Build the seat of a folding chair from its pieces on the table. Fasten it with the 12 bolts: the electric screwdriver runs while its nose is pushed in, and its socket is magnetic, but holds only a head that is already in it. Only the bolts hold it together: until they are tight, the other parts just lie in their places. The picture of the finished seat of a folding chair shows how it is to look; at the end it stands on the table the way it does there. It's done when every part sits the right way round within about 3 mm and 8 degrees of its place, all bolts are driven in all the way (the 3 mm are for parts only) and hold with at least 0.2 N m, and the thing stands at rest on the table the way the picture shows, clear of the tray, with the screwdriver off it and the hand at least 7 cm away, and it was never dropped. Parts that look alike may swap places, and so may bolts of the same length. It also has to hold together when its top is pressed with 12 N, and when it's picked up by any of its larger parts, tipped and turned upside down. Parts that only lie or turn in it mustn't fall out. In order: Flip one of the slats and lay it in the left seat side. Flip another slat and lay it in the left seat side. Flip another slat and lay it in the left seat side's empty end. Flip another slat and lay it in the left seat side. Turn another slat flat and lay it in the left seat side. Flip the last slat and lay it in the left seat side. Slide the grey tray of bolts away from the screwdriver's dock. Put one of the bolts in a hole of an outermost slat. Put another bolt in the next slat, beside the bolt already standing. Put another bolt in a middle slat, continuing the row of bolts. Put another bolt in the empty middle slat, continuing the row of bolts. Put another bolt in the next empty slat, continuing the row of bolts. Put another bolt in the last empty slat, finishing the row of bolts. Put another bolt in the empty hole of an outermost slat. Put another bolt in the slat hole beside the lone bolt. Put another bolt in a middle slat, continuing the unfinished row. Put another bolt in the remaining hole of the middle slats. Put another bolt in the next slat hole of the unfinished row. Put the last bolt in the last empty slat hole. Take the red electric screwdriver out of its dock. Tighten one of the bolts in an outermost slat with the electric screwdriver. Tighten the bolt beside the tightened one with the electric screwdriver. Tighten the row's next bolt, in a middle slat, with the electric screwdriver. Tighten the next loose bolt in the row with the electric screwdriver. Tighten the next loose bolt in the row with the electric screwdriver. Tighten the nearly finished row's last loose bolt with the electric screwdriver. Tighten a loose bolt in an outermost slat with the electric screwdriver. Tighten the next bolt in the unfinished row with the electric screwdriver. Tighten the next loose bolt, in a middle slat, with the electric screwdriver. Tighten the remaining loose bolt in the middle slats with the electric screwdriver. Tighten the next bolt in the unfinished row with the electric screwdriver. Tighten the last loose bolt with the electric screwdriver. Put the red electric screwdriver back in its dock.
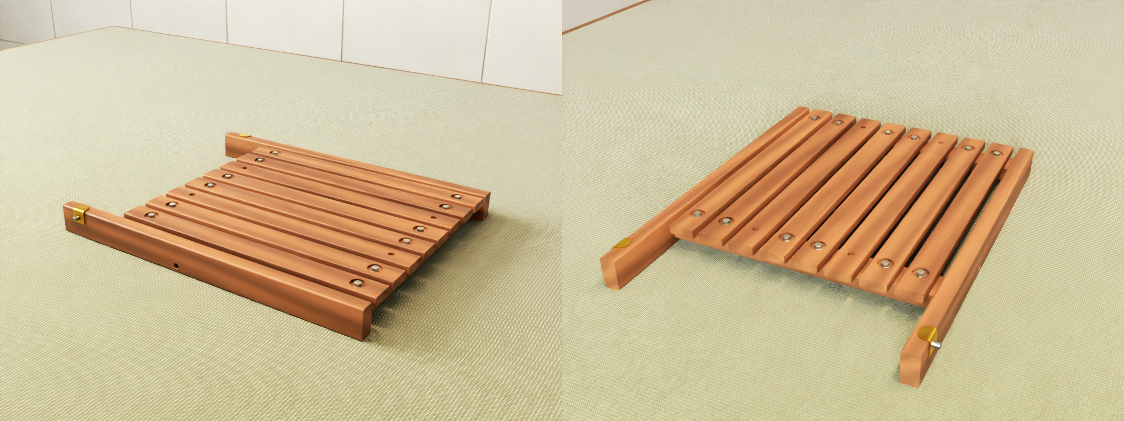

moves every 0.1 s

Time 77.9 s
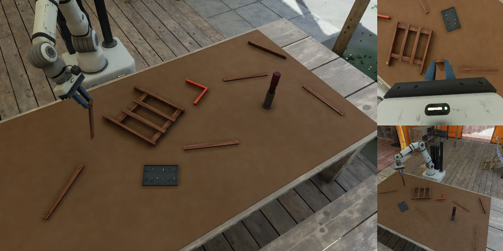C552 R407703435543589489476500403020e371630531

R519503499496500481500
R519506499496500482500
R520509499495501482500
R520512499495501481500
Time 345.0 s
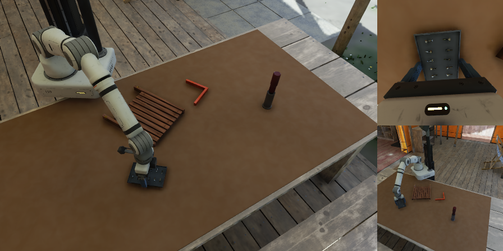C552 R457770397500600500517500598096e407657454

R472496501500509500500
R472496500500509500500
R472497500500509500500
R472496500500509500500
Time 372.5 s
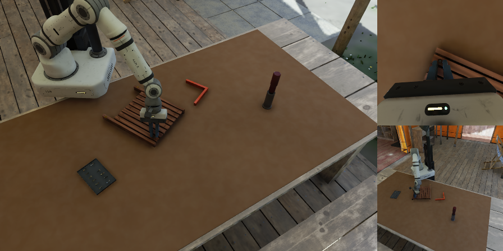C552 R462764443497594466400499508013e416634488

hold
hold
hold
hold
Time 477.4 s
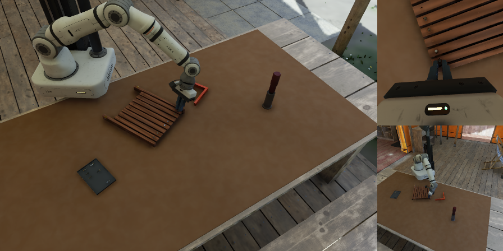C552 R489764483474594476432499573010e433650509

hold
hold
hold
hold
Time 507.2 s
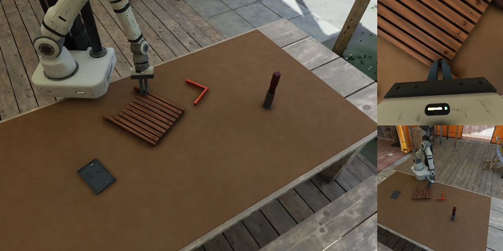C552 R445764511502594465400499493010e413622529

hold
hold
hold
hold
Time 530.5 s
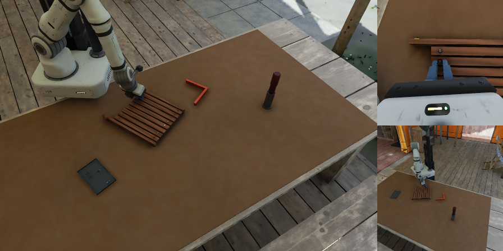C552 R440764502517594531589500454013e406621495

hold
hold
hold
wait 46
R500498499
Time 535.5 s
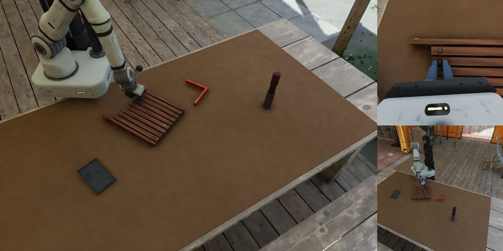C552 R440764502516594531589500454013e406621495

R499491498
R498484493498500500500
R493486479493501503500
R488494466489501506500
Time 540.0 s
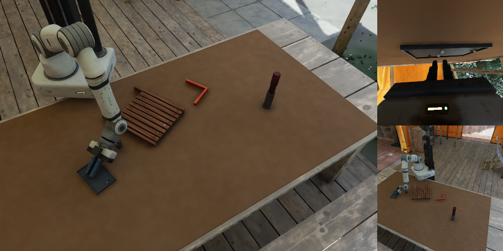C552 R399765394454550427584499446013e405648459

R500501501500503500500
R499503501500507500500
R499505501500509500500
R499505501500508500500
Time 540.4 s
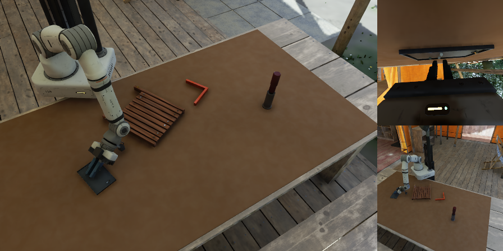C552 R398767394448550431580499439013e407650458

R500504501500505500500
R500504501
R500504501
R500503500
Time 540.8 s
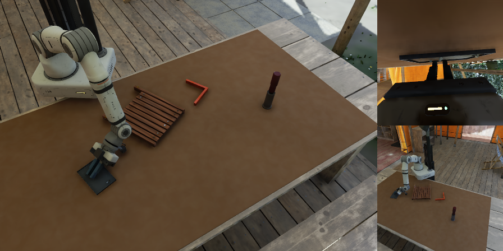C552 R398769394445550433577499436013e408652458

R500503500
R500503500
R500500500
hold
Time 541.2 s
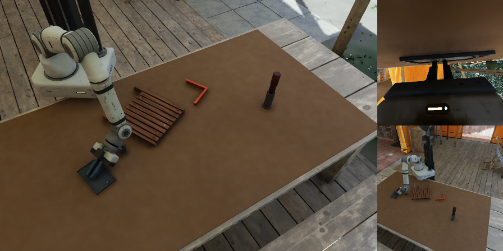C552 R399769394445550433577499436013e408653458

hold
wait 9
R500500500500500500487
hold
hold
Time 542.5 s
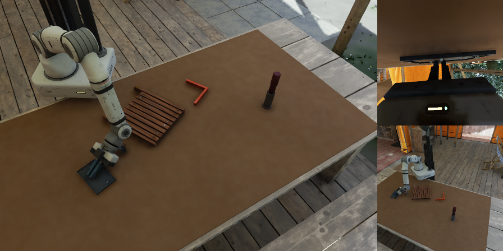C552 R398769394445550433577499436007e408653458

hold
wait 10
R500498500
R501490501
R503482506502500498500
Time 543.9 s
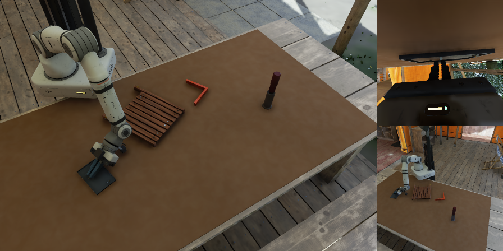C552 R399767394445550433577499436006e407651458

R507483519507498495500
R511488532511497491500
R514491539513497490500
R514492541514498489500
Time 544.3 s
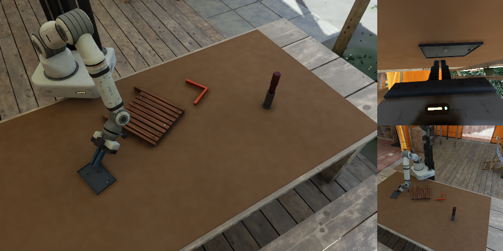C552 R403762406454564439579499439006e404638466

R515493542515497489500
R516494543515497489500
R516496542515497489500
R516498541515497490500
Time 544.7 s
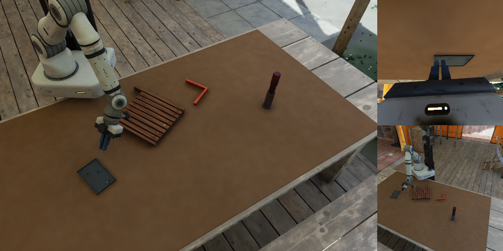C552 R409759424467582453582499442006e400626476

R515499542515497490500
R515500543515497490500
R516501542516497490500
R516502542516497490500
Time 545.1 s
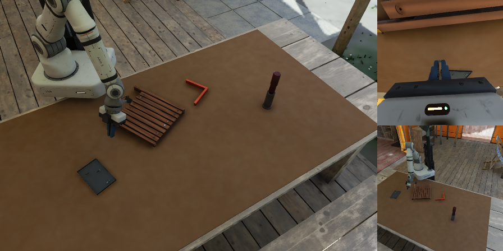C552 R415759439480592468584499445006e396619483

R515501542516497490500
R514499540515497491500
R512498532513497492500
R510498525510498494500
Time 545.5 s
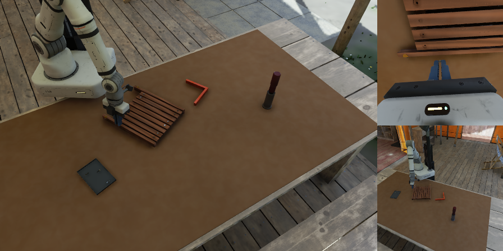C552 R421759457495599490586499449006e394616487

R508499522508498495500
R507499522508498496500
R507499522509499496500
R508498522509499495500
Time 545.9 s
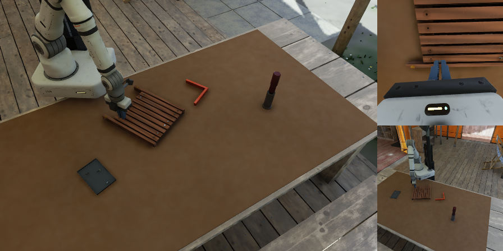C552 R425758467501600502587500451006e393615488

R508497521508498495500
R508497523508498495500
R510497531512498494500
R512497538515497493500
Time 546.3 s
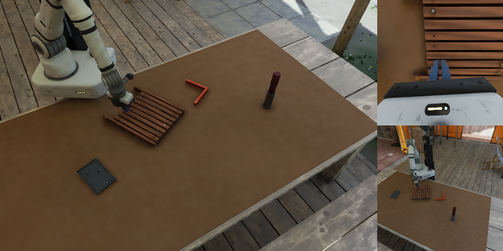C552 R428757478509598515588500453006e393614490

R513499538514497493500
R512503532512498494500
R507509519508498496500
R503512508
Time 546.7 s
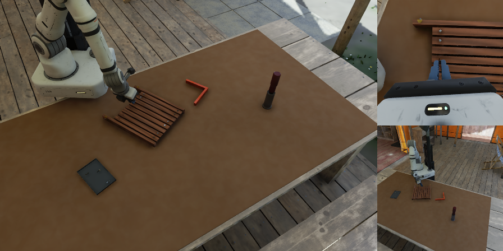C552 R433758490515594531590500456006e397616490

R501508502
hold
hold
hold
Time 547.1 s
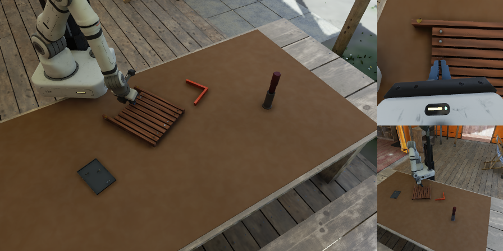C552 R433761491516593532590500457006e398618489

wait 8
R499501500
R497503500
R497505500
R499505500
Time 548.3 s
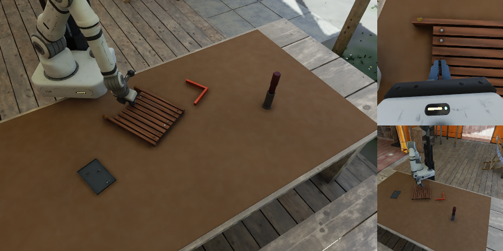C552 R432762491516593532590500457006e399619488

R500504501
R500503501
R500503500
R500504500
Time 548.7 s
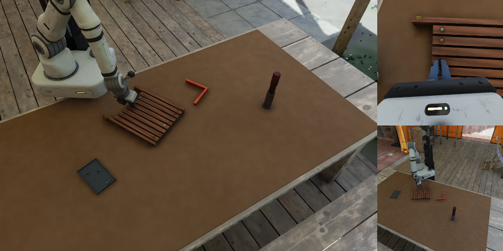C552 R432763491516593532590500457006e400620487

R500503500
hold
hold
hold
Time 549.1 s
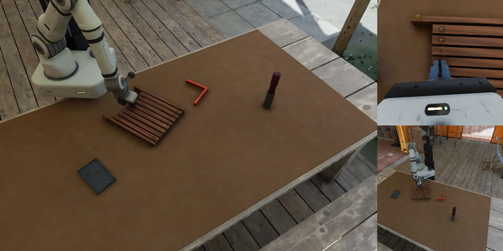C552 R432764491516593532590500457006e401620487

hold
hold
hold
hold
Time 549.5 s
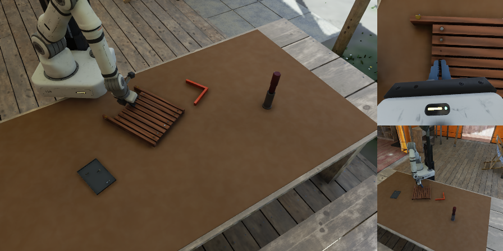C552 R432764491516593532590500457006e401620487

hold
R500500500500500500514
R500500500500500500507
hold
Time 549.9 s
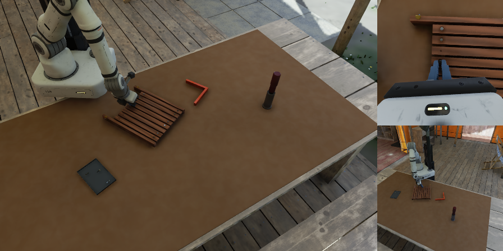C552 R432764491516593532590500457012e401620487

hold
hold
hold
hold
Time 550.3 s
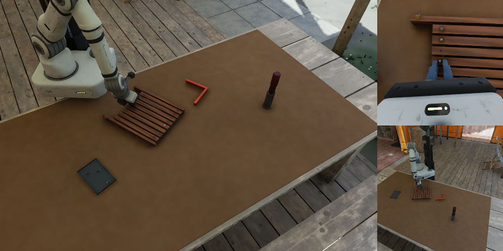C552 R432764491516593532590500457013e401620487

hold
hold
hold
hold
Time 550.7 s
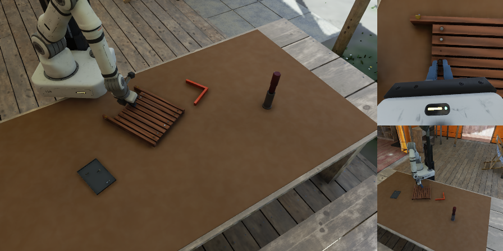C552 R432764491516593532590500457013e401620487

hold
hold
hold
hold
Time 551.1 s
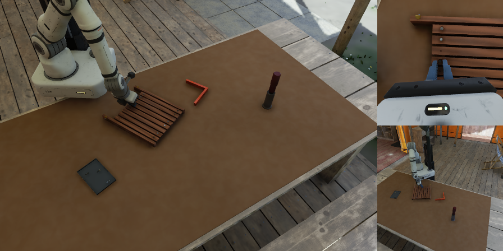C552 R432764491516593532590500457013e401620487

hold
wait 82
R500498500
R499491498
R497485494498501501500
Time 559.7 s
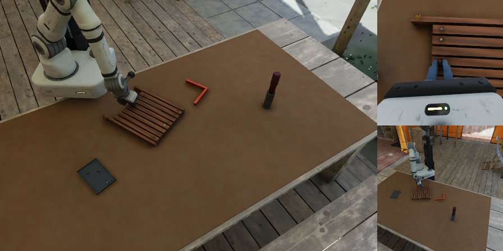C552 R432763491516593532590500457013e400619487

R493488482493502504500
R488495469488503506500
R485500461485504508500
R485500461484505508500
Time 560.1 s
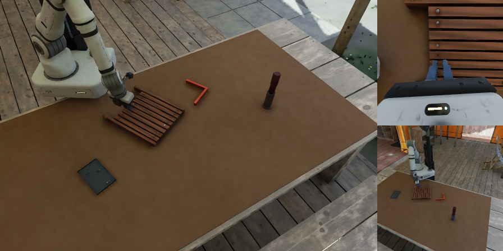C552 R428760479509598518588500453013e395616489

R488500468487504507500
R491500474490503505500
R492500477491502505500
R492500478492502505500
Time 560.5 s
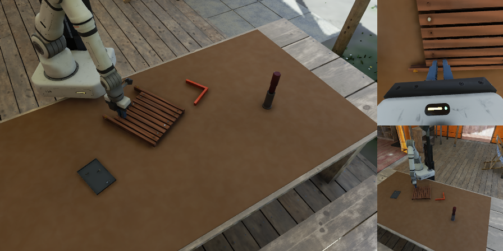C552 R423760467501600501586499449013e394615488

R491500479492502505500
R491500479492502505500
R491499479492502504500
R491499478492503505500
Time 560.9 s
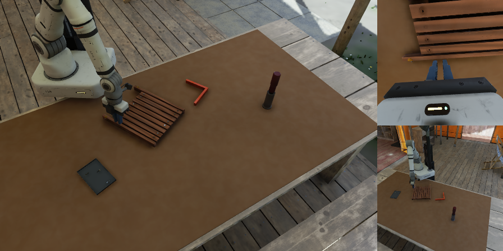C552 R420760459495599490585499447013e393616486

R487499471489503507500
R484499463486504509500
R483498459485504510500
R483497458485505511500
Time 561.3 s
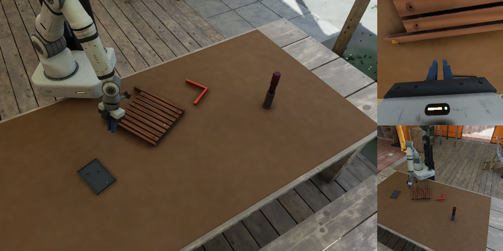C552 R413759444482595474582499443013e395618483

R483497458485505511500
R483498459485504511500
R482499460485504511500
R483500461485504512500
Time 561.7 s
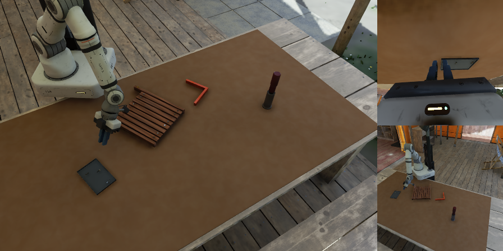C552 R406758427466583456578499438013e398624477

R483500461486505512500
R482500461486505512500
R482500461486504512500
R483501462487504512500
